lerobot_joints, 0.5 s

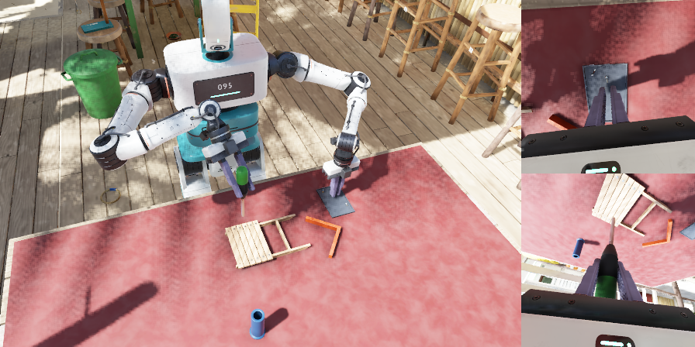R joints 87 30 -76 128 57 -91 73, 464 -30 290, 60 22 -77, -34 94 0, 35. L joints 23 69 -40 114 66 -84 42, 362 364 32, 0 0 -100, -10 99 0, 11. Torso joints 372. Base. Camera 1231 -249 1186, -66 23 -72, 32 95 1
{"right_j1.pos": 86.8, "right_j2.pos": 30.3, "right_j3.pos": -75.8, "right_j4.pos": 127.6, "right_j5.pos": 56.7, "right_j6.pos": -91.0, "right_j7.pos": 73.3, "right_grip.pos": 27, "left_j1.pos": 22.5, "left_j2.pos": 69.2, "left_j3.pos": -39.8, "left_j4.pos": 114.3, "left_j5.pos": 66.0, "left_j6.pos": -84.3, "left_j7.pos": 42.4, "left_grip.pos": 9, "t1.pos": 371.9, "forward.pos": 0.0, "left.pos": 0.0, "turn_left.pos": 0.0}

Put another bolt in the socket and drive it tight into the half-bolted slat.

{"right_j1.pos": 86.9, "right_j2.pos": 30.3, "right_j3.pos": -75.8, "right_j4.pos": 127.7, "right_j5.pos": 56.8, "right_j6.pos": -91.1, "right_j7.pos": 73.3, "right_grip.pos": 0, "left_j1.pos": 20.0, "left_j2.pos": 70.5, "left_j3.pos": -40.6, "left_j4.pos": 115.7, "left_j5.pos": 64.8, "left_j6.pos": -81.4, "left_j7.pos": 41.6, "left_grip.pos": 9, "t1.pos": 372.0, "forward.pos": -0.2, "left.pos": 0.0, "turn_left.pos": 0.0}
